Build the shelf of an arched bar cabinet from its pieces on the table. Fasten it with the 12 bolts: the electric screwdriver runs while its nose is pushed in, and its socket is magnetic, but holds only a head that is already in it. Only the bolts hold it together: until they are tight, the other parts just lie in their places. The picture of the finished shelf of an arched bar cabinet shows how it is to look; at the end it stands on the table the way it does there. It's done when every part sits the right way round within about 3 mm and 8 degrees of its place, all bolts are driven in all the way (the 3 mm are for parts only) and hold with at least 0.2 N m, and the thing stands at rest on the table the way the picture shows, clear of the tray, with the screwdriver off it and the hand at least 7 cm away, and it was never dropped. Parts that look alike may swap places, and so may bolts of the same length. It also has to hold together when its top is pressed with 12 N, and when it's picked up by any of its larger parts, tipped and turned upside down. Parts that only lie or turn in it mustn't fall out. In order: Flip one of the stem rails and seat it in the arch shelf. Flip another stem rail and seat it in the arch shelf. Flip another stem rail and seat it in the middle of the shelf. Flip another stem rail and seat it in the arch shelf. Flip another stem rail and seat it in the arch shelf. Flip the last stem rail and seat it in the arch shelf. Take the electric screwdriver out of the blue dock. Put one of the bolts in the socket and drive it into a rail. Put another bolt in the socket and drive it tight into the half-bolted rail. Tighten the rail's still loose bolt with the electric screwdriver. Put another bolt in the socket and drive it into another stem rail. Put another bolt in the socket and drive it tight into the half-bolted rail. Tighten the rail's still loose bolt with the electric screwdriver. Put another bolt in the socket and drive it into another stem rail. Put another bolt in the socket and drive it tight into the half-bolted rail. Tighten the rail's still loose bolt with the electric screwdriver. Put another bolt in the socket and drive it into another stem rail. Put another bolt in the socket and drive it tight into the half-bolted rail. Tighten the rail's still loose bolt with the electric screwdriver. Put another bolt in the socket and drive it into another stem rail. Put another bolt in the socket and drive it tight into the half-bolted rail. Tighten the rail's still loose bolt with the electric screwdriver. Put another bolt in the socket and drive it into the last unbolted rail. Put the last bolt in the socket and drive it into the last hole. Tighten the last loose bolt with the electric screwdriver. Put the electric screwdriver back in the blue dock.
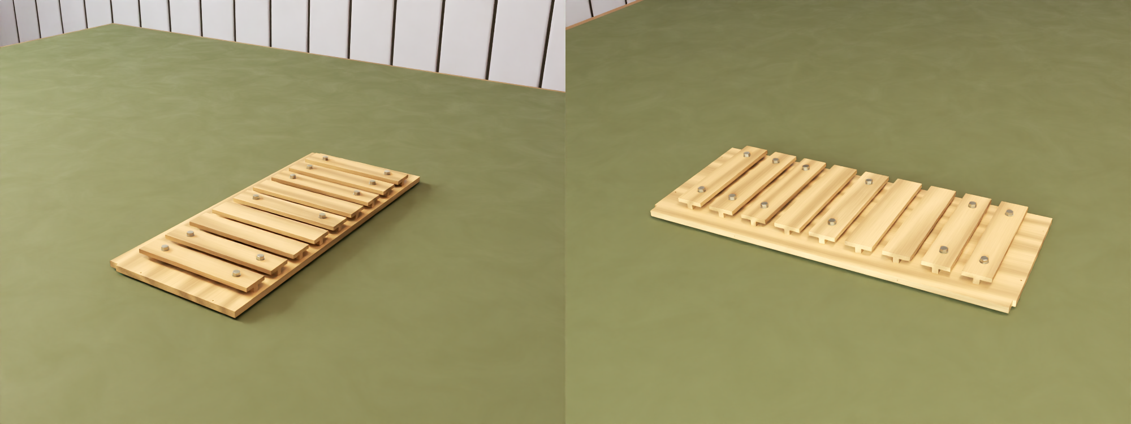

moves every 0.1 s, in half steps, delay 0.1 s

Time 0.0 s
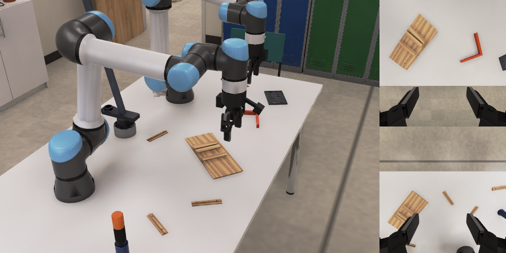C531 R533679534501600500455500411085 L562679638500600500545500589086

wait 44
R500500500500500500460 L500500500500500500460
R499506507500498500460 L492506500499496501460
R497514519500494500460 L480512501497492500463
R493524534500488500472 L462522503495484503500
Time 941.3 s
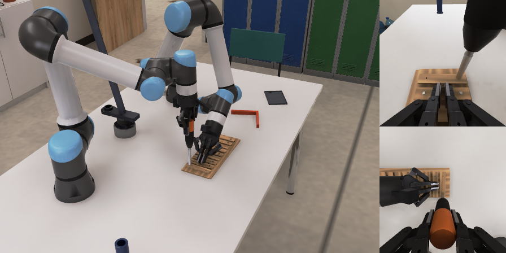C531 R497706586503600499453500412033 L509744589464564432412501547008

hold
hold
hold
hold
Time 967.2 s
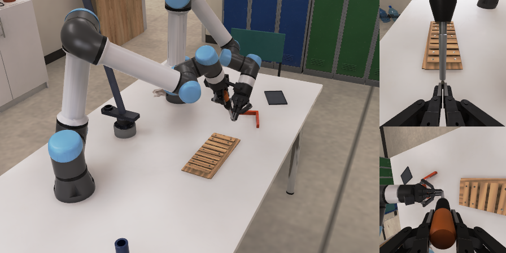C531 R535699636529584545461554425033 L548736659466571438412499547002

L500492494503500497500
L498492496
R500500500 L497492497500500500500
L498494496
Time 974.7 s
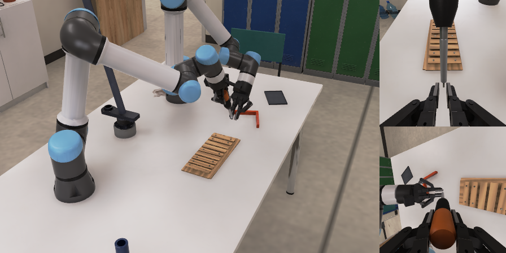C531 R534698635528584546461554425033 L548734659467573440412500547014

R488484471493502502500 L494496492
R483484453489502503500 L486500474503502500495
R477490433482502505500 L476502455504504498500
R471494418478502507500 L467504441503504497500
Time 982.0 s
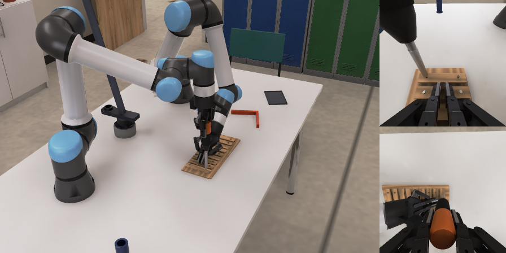C531 R513704578503600498453500412033 L509744590464564433412500547009

hold
hold
hold
hold
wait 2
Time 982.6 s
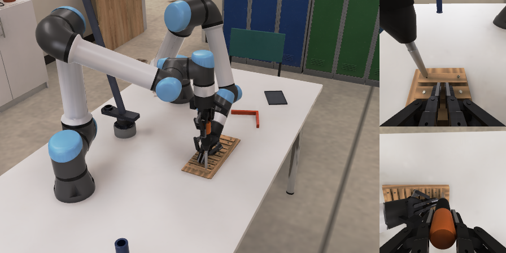C531 R513704578503600498453500412033 L509744590464564433412500547009

hold
hold
hold
hold
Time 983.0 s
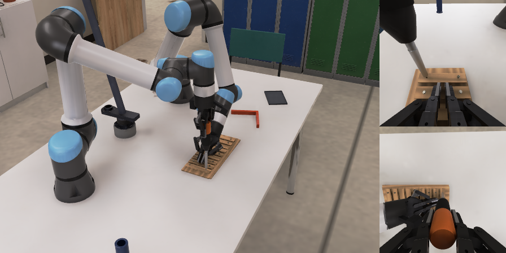C531 R513704578503600498453500412033 L509744590464564433412500547009

hold
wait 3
R500500500
hold
R500502500
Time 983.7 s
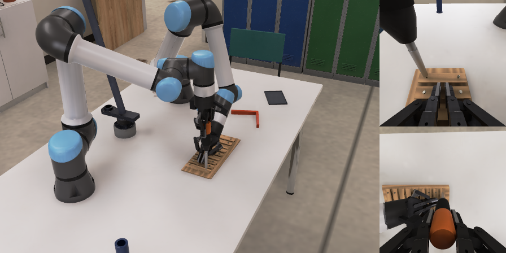C531 R513704578503600498453500412033 L509744590464564433412500547009

R500502500
R500502500
hold
R501502501
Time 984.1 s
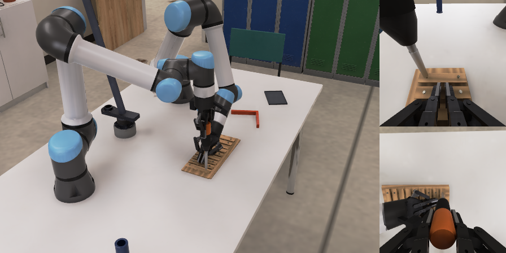C531 R513705578503600498453500412033 L509744590464564433412500547009

hold
R500502500
R500502500
R499504501
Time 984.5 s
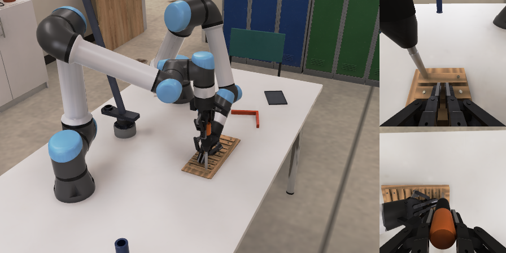C531 R513705578503600498453500412033 L509744590464564433412500547009

R497504503
R496504502
R496504499
R498504496
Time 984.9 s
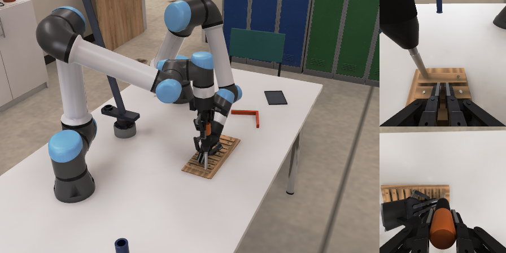C531 R513705578504600498453500412033 L509744590464564433412500547009

R501504496
R503504497
R503504500
R504504501
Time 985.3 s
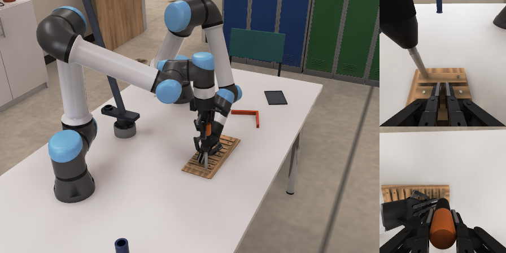C531 R513706578503600499453501412033 L509744590464564433412500547009

R502504504
hold
R497504503
R496504502
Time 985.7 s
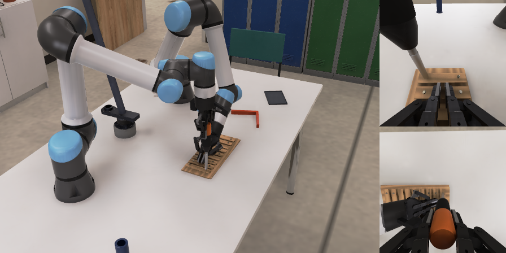C531 R513706578503600498453499412033 L509744589464564433412500547009

R496504499
R497504497
R500504497
R500504497
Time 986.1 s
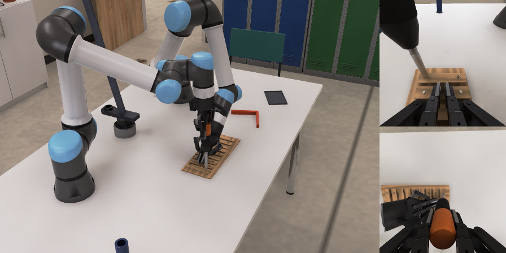C531 R513706578504600498453500412033 L509744589464564433412500547009

R501504499
R499504501
hold
R499506501
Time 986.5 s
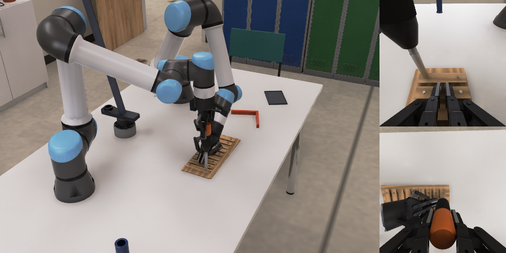C531 R513706578504600498453500412033 L509744589464564433412500547009

hold
hold
R500506500
R500508500
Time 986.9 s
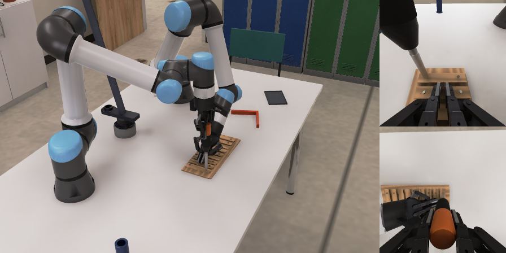C531 R513706578504600498453500412033 L509744589464564433412500547009

R500508500
R500508500
R500508500
R500510500
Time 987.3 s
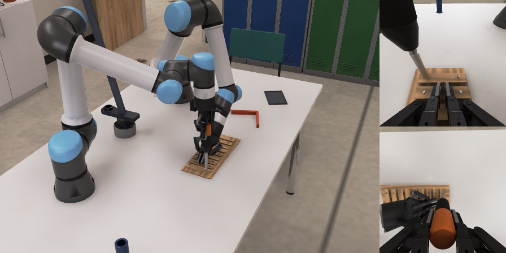C531 R513706578503600498453500412033 L509744589464564433412500548009

hold
R500510500
R500510500
R499512499
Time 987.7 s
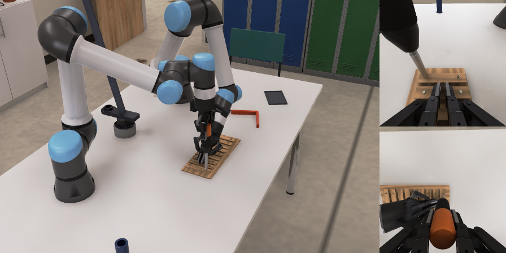C531 R513707578503600498453500412033 L509744589464564433412500548009

hold
R497512500
hold
R500514500
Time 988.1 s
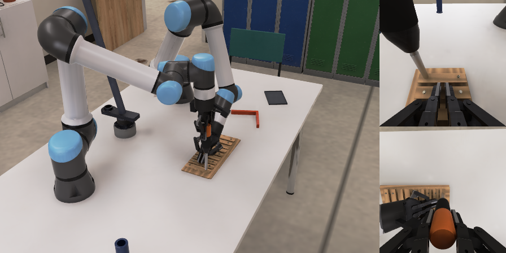C531 R513707578503600498453500412033 L509744589464564433412500548009

R500514500
hold
hold
R499514499
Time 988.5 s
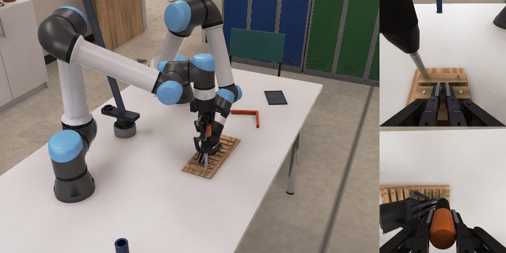C531 R513707578503600498453500412033 L509744589464564433412500547009

hold
hold
hold
hold
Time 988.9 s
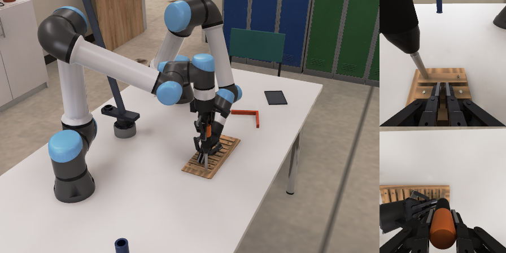C531 R513707578503600498453500412033 L509744589464564432412500547009

hold
hold
hold
hold
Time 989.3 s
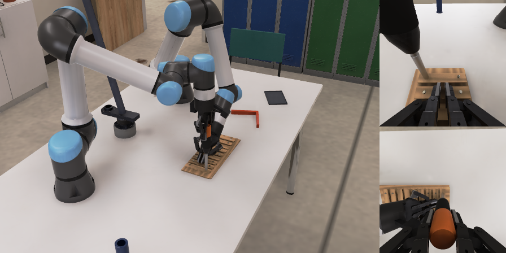C531 R513707578503600498453500412033 L509744589464564432412500548009

hold
hold
hold
hold
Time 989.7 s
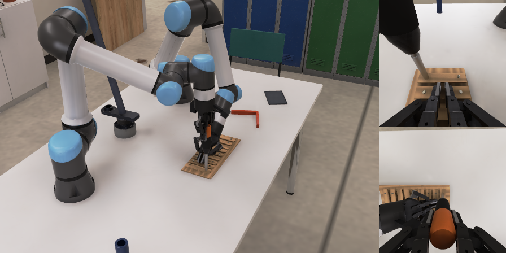C531 R513707578503600498453500412033 L509744589464564432412500548009

hold
hold
hold
hold
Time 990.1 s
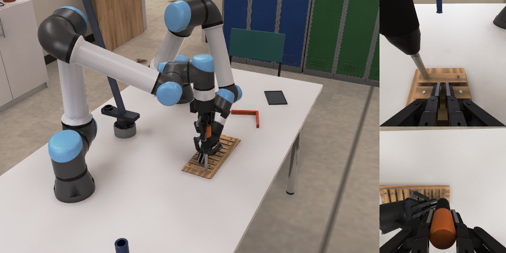C531 R513708578503600498453500412033 L509744589464564433412500548008

hold
hold
hold
hold
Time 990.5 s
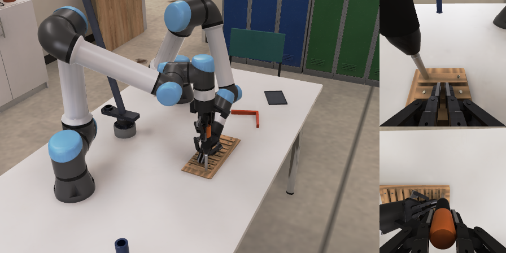C531 R513708578503600498453500412033 L509744589464564433412500548008

hold
hold
hold
hold
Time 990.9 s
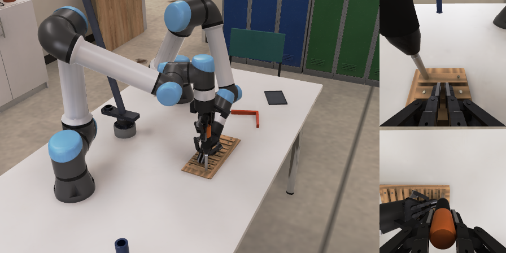C531 R513708578503600498454500411033 L509744589464564432412500548008

hold
hold
hold
hold
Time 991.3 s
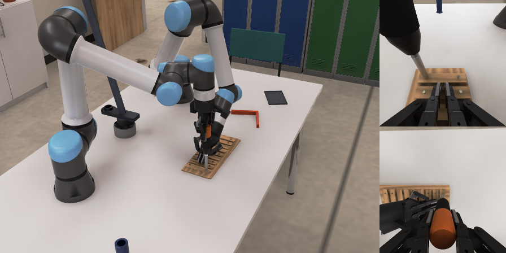C531 R513708578503600498453500412033 L509744589464564432412500548008

hold
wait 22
R500504500
R500502500
R499496501
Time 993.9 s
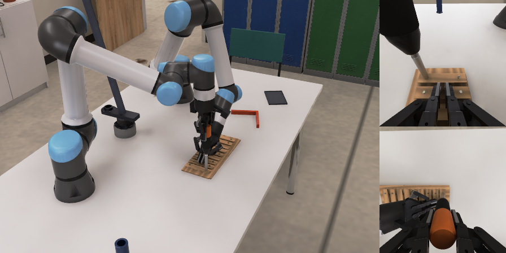C531 R513707578503600498453500412033 L509744589464564432412500548008

R499490501
R496482502
R492474506
R482474511
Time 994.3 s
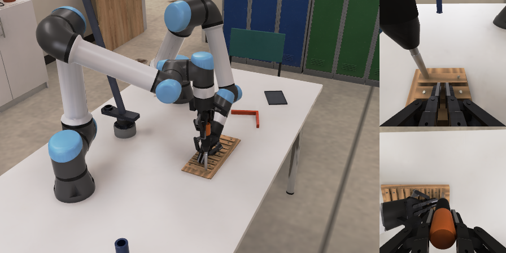C531 R513705578504600498453500412033 L509744589464564432412500548008

R468480517
R454488521
R448496526
R452500524
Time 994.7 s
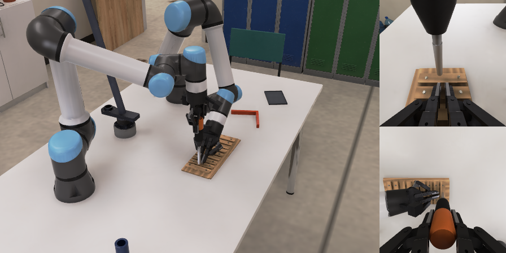C531 R505702582504600498453500412033 L509744589464564432412500547008

R462502522
R475502513
R488502508
R495502503
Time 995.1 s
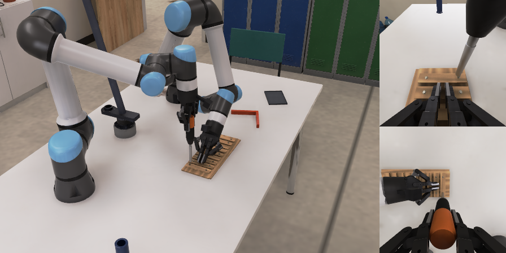C531 R498702586504600498453500412033 L509744589464564432412500547008

hold
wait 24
R500500500
R500504500
R501506499
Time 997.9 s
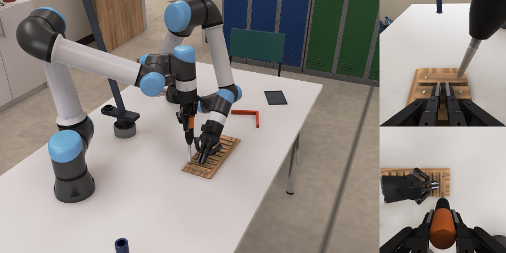C531 R497703587503600498453500412033 L509744589464564432412500547008

R501508499
R500510500
R499508499
R499506499
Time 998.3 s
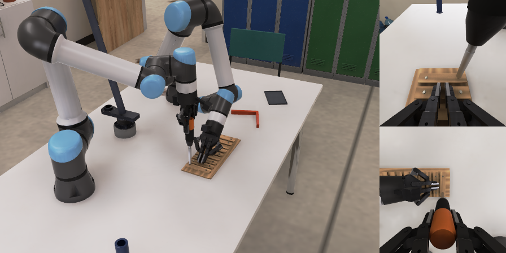C531 R497705587503600498453500412033 L509744589464564432412500547008

R500506500
R500508500
R499510501
R497510500
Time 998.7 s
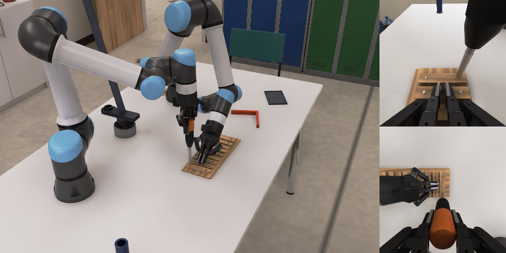C531 R497706586503600498453500412033 L509744589464564432412500547008

R499510501
R499510501
R499510501
R499510501
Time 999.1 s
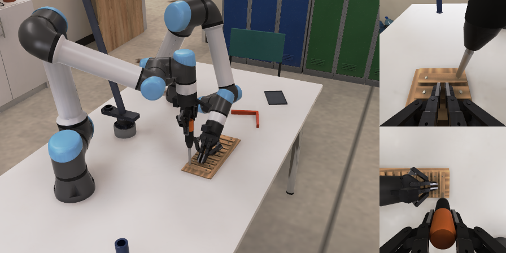C531 R497706586503600497453499412033 L509744589464564432412500547008

R500512500
hold
hold
R500510500
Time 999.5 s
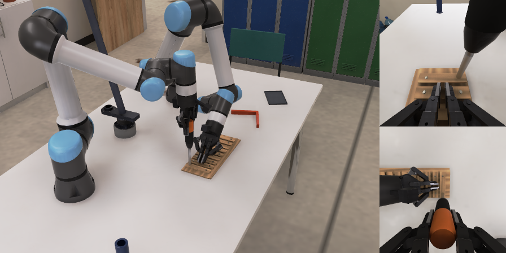C531 R497707587503600498453500412032 L509744589464564432412500547008

R499510501
R499510501
hold
R500510500
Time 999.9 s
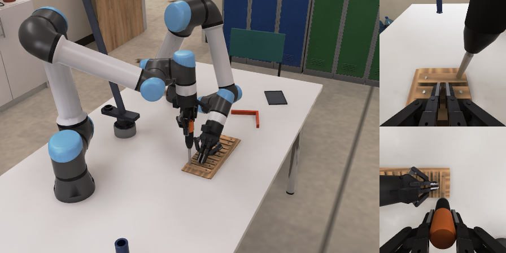C531 R497707587504600498453500412032 L509744589464564432412500547008

hold
hold
R499510501
hold
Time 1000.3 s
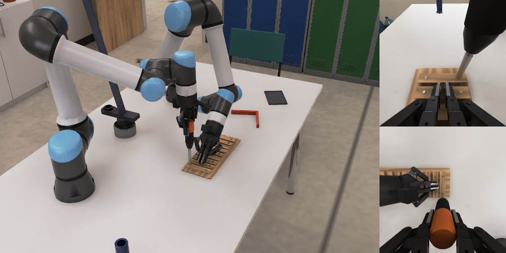C531 R497707587503600498453500412032 L509744589464564432412500547008

hold
hold
hold
hold
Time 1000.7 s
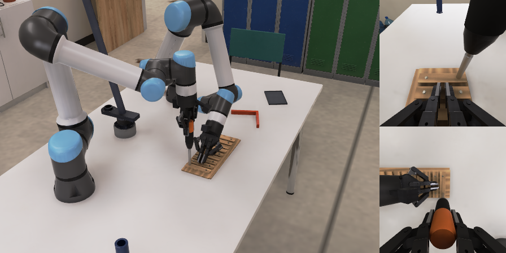C531 R497708587503600498453500412032 L509744589464564432412500547008

hold
hold
hold
hold
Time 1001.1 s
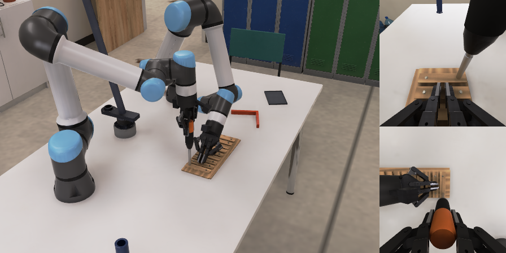C531 R497708587503600498453500412032 L509744589464564432412500547008

hold
hold
hold
hold
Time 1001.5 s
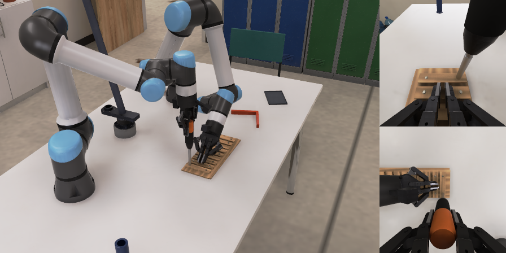C531 R497708587504600498453500412032 L509744589464564432412500547008

hold
hold
hold
hold
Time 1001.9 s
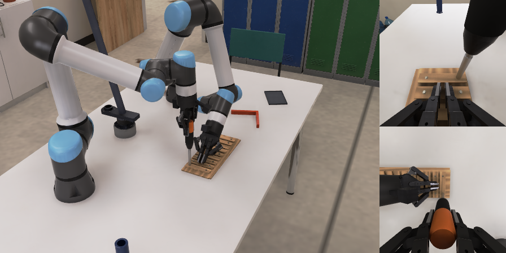C531 R497708587504600498453500412032 L509744589464564432412500547008

hold
hold
hold
hold
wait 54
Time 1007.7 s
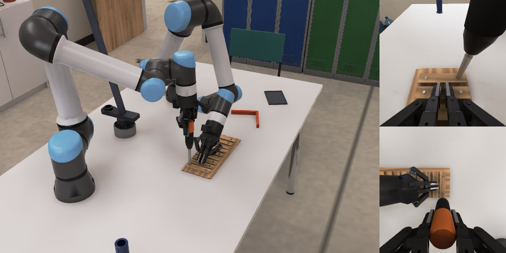C531 R497708587503600498453500412032 L509744589464564432412500547008

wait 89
R500506500
R499504499
R499498499
R500492500
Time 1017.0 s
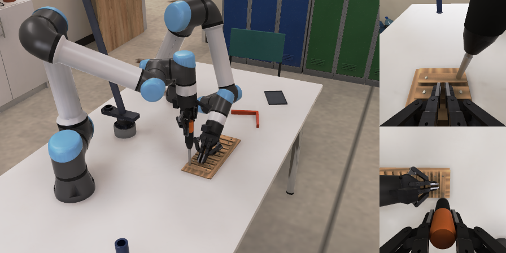C531 R497707587504600498453500412032 L509744589464564432412500547008

R498484496
R497474492501502501500
R492468476499506501500
R485470460499510501500
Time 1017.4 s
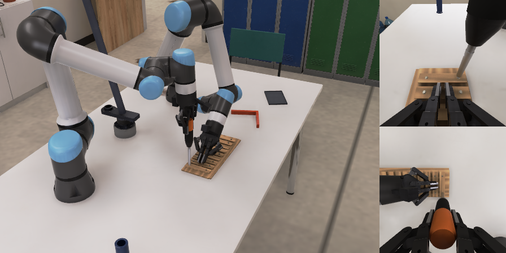C531 R497704586503600499453501412032 L509744589464564432412500547008

R477474439500514500500 L501512499
R470476419500518500500 L501506499
R468478410500520500500 L503494505
R467476408500522503500 L508478515
